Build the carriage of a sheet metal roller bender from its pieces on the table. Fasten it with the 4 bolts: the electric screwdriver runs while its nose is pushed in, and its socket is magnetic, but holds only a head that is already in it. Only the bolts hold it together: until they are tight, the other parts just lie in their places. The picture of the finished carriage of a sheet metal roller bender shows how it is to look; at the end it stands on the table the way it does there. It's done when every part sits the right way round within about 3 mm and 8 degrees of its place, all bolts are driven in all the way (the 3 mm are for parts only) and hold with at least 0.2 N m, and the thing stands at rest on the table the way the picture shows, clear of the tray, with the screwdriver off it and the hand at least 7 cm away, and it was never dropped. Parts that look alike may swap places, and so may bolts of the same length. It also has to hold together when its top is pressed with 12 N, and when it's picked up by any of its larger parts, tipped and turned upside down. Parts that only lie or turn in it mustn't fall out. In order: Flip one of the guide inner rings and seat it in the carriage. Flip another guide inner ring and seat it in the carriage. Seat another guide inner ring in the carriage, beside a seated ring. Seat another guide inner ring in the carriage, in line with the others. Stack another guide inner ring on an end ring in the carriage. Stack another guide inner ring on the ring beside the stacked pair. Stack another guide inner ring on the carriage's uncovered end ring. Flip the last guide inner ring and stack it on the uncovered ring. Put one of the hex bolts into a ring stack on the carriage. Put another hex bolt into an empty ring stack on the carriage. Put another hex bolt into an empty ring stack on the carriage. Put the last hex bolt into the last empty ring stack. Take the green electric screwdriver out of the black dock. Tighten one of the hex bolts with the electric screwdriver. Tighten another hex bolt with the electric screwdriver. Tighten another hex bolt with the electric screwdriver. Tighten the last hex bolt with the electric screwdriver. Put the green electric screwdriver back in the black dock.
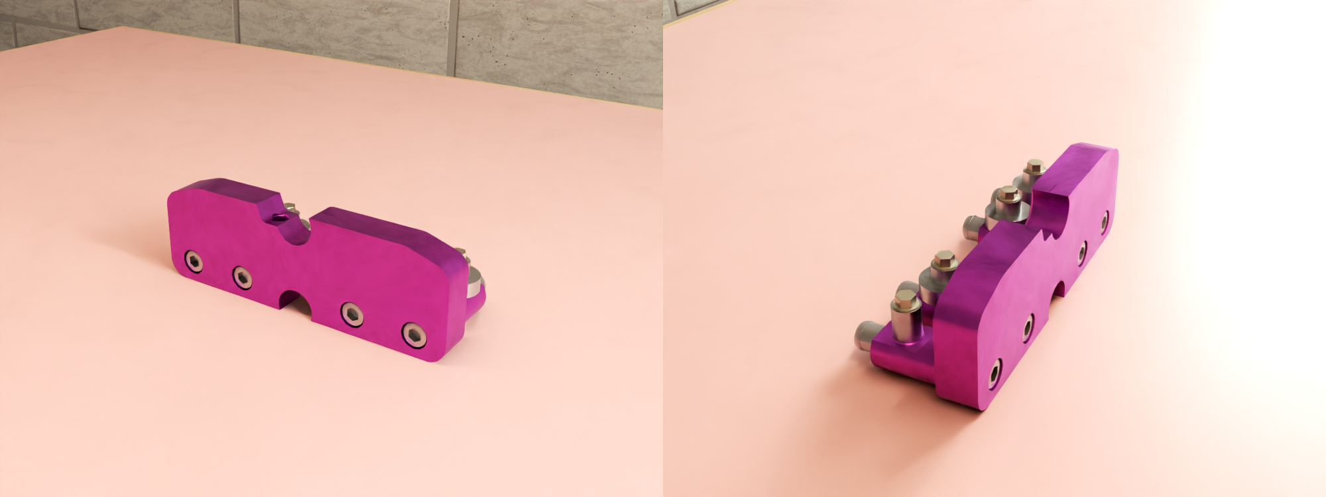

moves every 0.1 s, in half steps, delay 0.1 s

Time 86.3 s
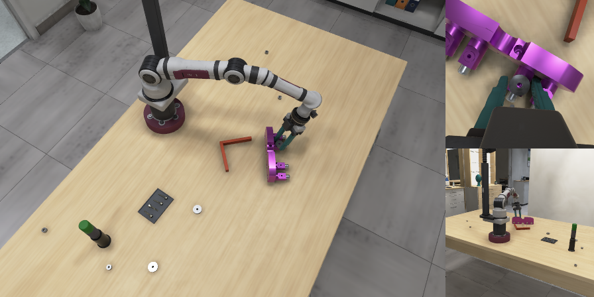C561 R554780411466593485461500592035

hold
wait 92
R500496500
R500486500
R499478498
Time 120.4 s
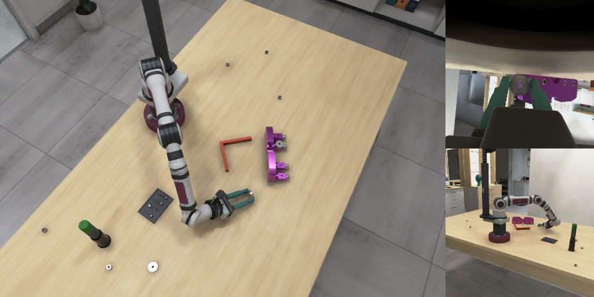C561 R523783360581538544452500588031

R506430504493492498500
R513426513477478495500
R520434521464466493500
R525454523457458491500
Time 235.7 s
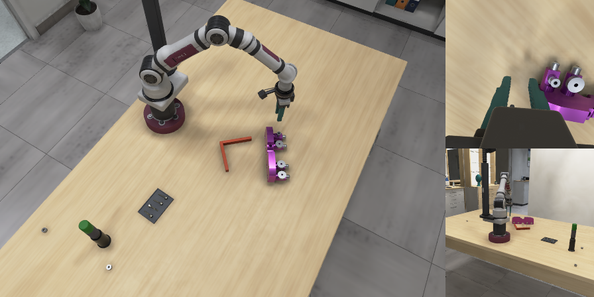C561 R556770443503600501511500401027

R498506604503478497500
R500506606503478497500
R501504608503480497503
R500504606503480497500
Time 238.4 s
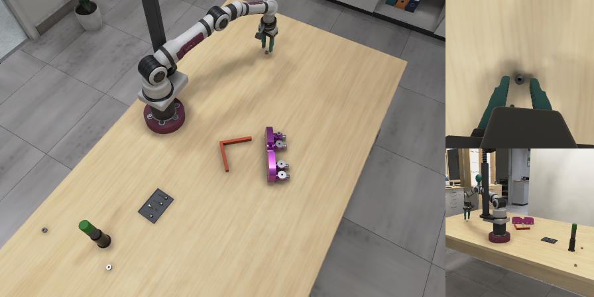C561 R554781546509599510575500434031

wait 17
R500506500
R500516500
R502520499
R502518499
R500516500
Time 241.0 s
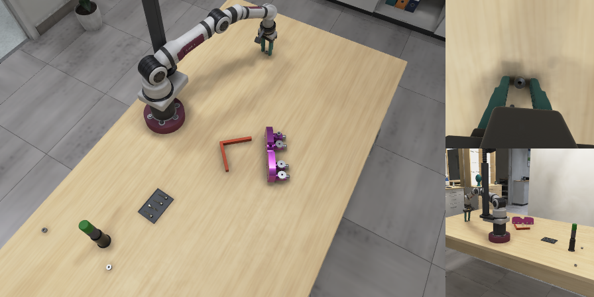C561 R554786546509599510575500434031

R500500500500500500469
hold
hold
hold
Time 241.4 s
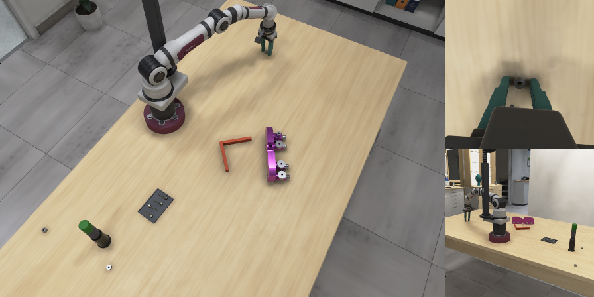C561 R554786546509599510575500434028

hold
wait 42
R500496500
R501484496
R500476487500502500500
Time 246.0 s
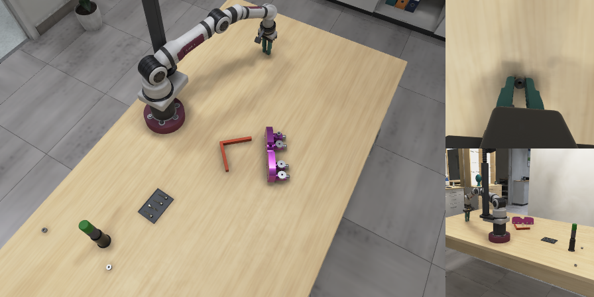C561 R554786546509599510575500434016

R499482466500508500500
R500490445500512500500
R499490424498514501500
R499488410498518501500
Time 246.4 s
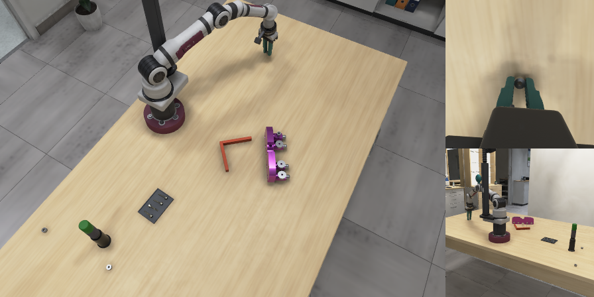C561 R554782539511599511572500430016

R498488401499520503500
R498490395499520503500
R499488391498520501500
R500486390496520501500
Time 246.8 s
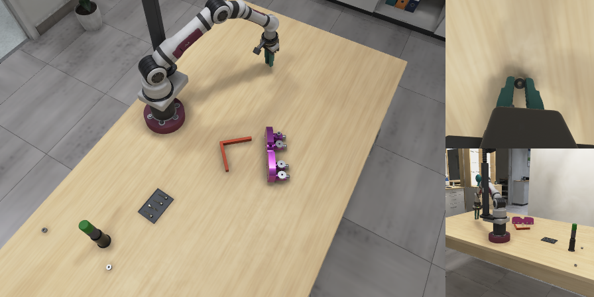C561 R554780518512599510561501421016

R502490389496520501500
R503492391498520501500
R502492394498520501500
R500492394496520501500
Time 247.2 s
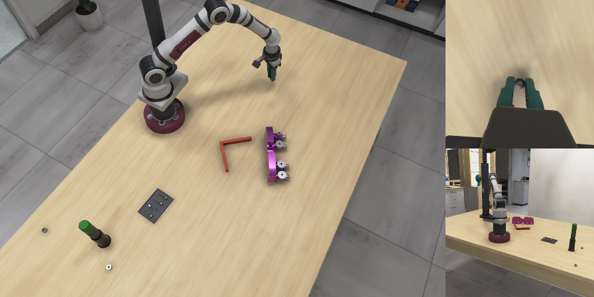C561 R555777495513599508549500413016

R499490392498520501500
R499488392498520501500
R502488394499520503500
R504488393498520501500
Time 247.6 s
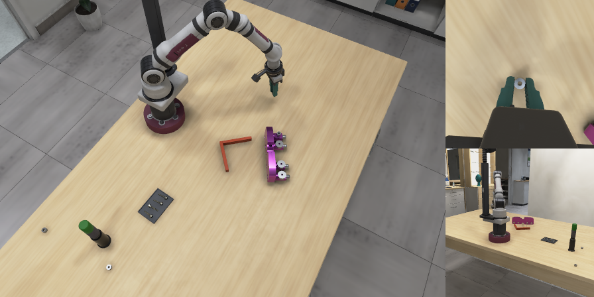C561 R555775471514599506535501406016

R504488393498520501500
R502488396496520501500
R500490394496520501500
R498490395498520501500
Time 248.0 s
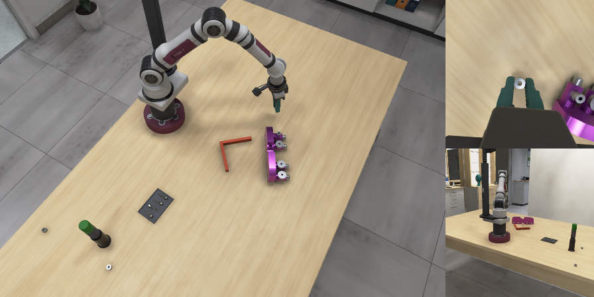C561 R555772449514599504521501402016

R499490392498520501500
R499492392498520501500
R500496394497520499500
R499502411497518499500
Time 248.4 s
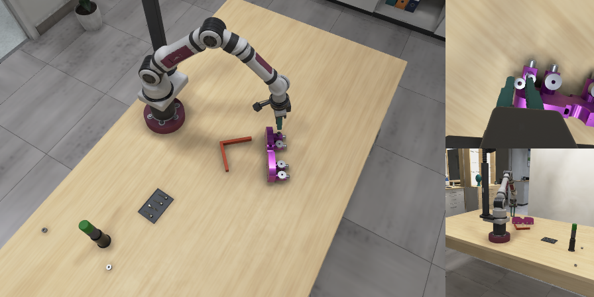C561 R555770426514599502506501400016

R500516443498512501500
R501524472
R503518490
R501506497
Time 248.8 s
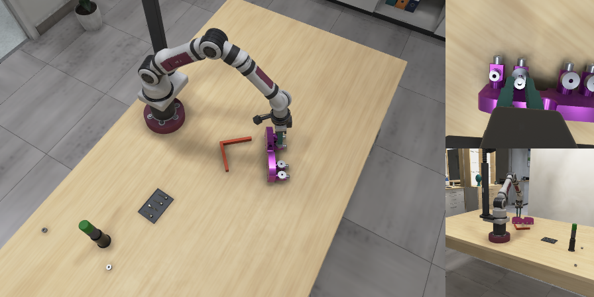C561 R555773412514599500497500400016

hold
hold
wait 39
R501504502
R501512502
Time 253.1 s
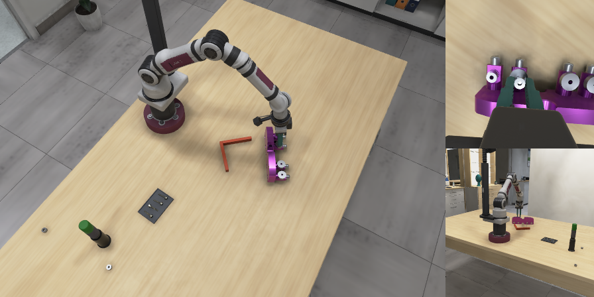C561 R555774412514599500497500400016

R503514501
R503512501
R500508500
R500506500
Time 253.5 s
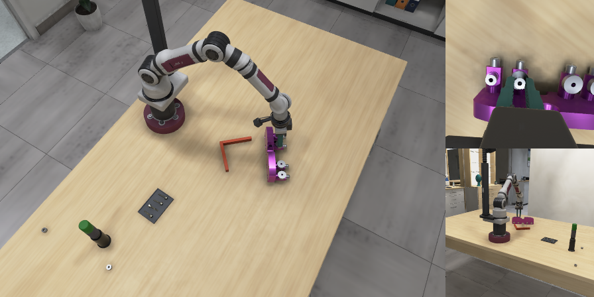C561 R555776412514599500497500400016

R500506500
R500506500
hold
hold
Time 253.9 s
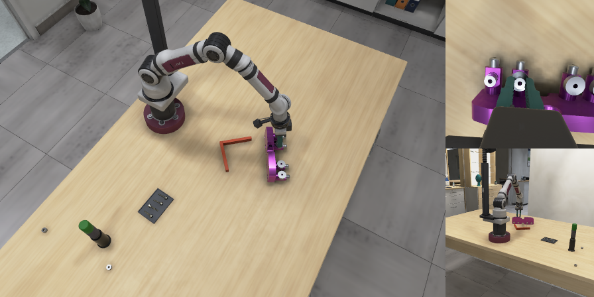C561 R555778412514599500497500400016

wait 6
R500502500500500500514
R500502500500500500506
hold
hold
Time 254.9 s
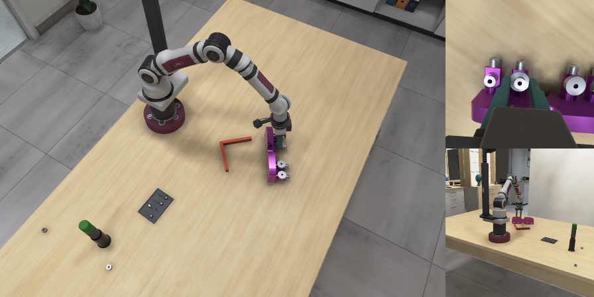C561 R555778412514599500497500400030

hold
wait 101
R500494500
R501484502
R501474502
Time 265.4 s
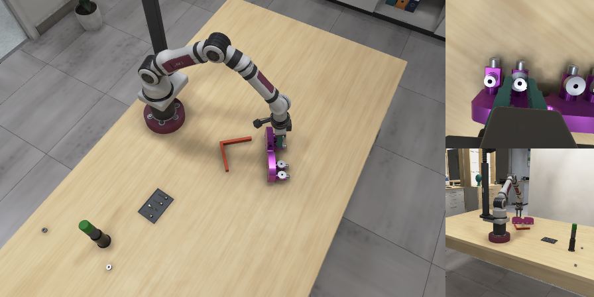C561 R555777412514599500497500400022

R500468500
R497460497
R487446487498498501500
R471442472499496503500
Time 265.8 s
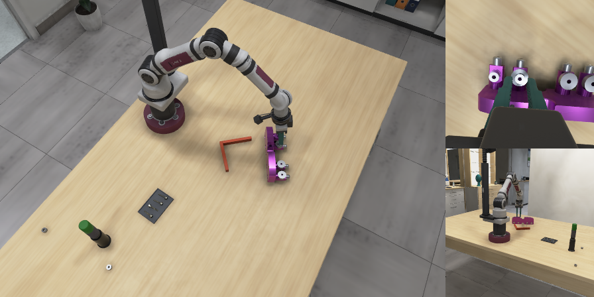C561 R555770412515599500497500400022

R450464452499494504500
R430488437498490507504
R422500434497490510500
R420504432495490510500
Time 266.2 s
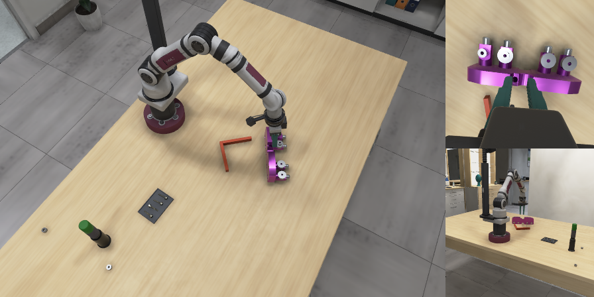C561 R545762403513599499502499400022

R419506430494490508500
R417508429496490508500
R417510429497490510500
R415512432497490510500
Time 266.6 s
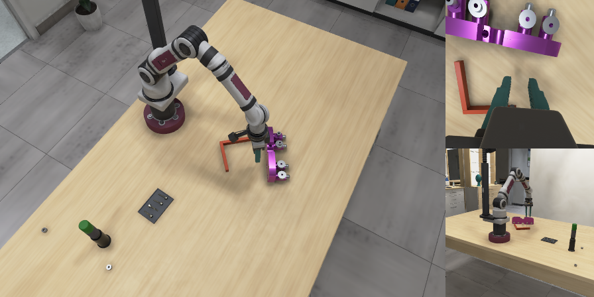C561 R528763388508600497510497401026

R417510431495490510503
R419508430495490510500
R420508432495490510500
R420506432494490508497
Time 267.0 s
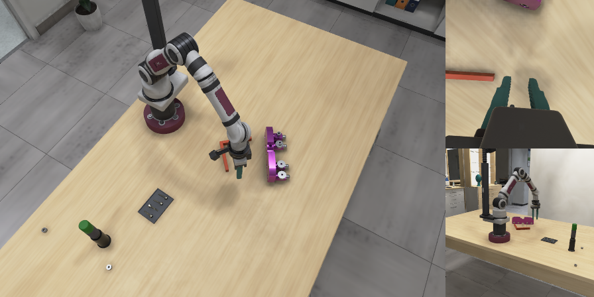C561 R510765373502600496518495402029

R420506432494490508500
R420508432497490510500
R418508433497488510500
R416508434494490508500
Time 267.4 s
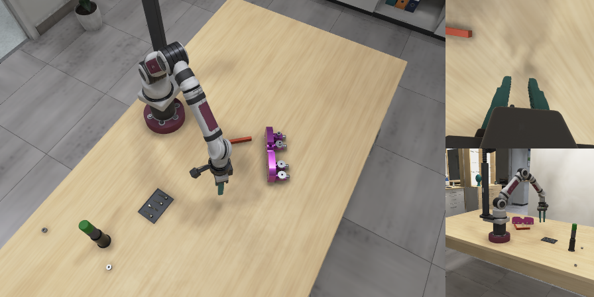C561 R493766358498600493525494403026

R417504431494490508500
R419502430494490508500
R420502428494490508505
R420506428495490510500
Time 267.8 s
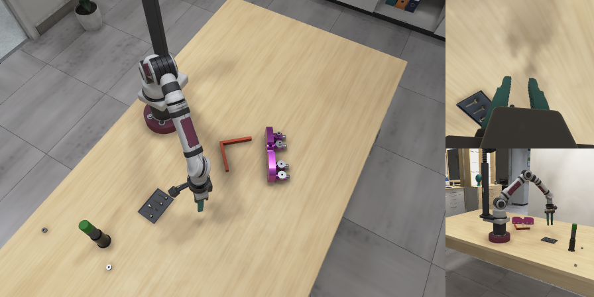C561 R475767344493599490533493406026

R420506428495490510500
R419506430496490508500
R417506431496490508500
R414506434494490508500
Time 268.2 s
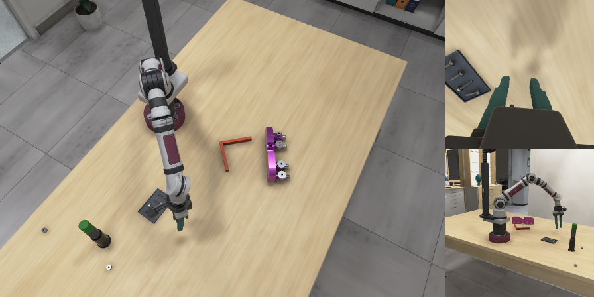C561 R458768328489599488541493409031

R412506439495488510500
R410506442495488510503
R407506445495488510500
R404506448496488512500
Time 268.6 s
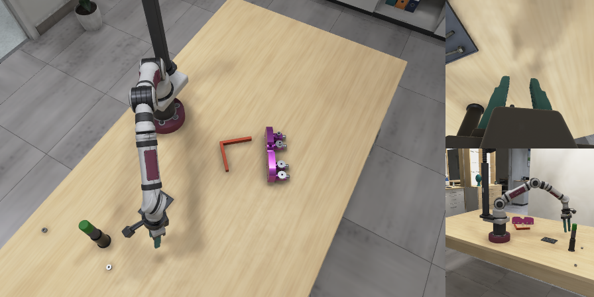C561 R439769315484598485548494413032

R401504451496488512496
R400504456496488512497
R400502460496488512500
R407510464496488512500
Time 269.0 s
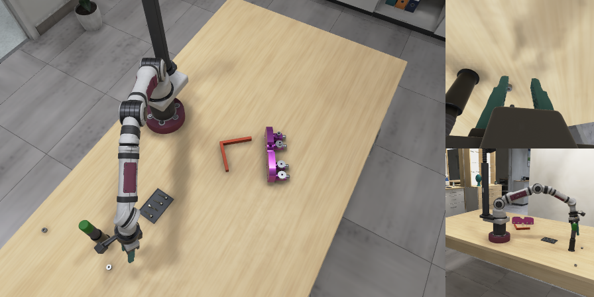C561 R418770305478596481556497417031

R425532473496492512500
R449546481496494508500
R476546491
R493536498
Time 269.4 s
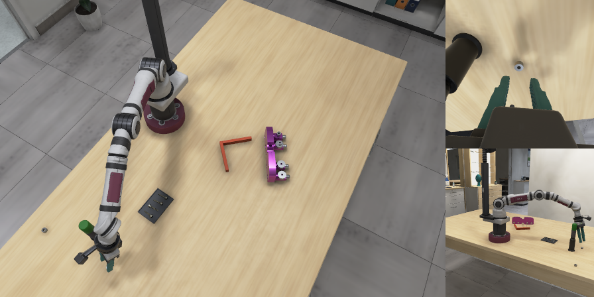C561 R402776299474594478562499421031

R499520498499500503500
hold
hold
hold
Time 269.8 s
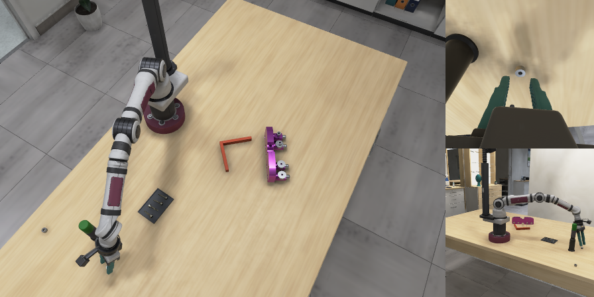C561 R401781299473594478562499422031

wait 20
R498508501
R498518501
R500520500
R499516498
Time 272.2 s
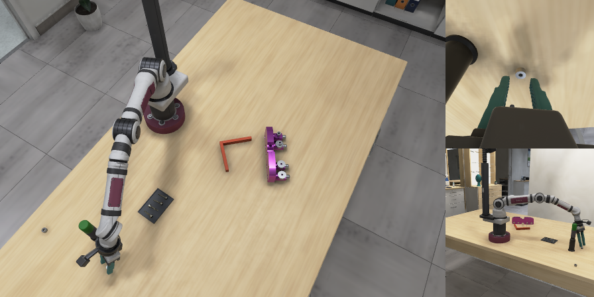C561 R401783299472593478562500422031

R500512500
R500510500
hold
R500502500
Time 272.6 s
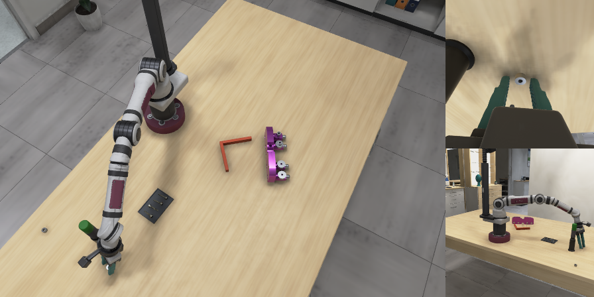C561 R401786299472593477562499422031

R500500500500500500469
hold
hold
hold
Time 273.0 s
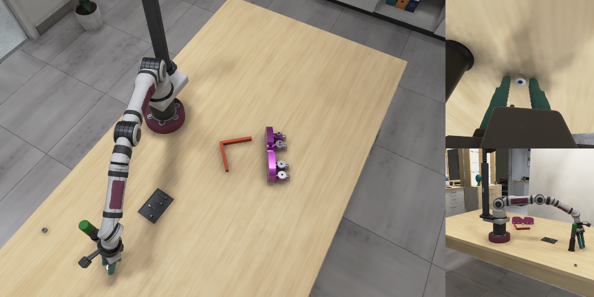C561 R401786299472593478562499422021

hold
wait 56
R503494501
R508482504
R520476510504500499500
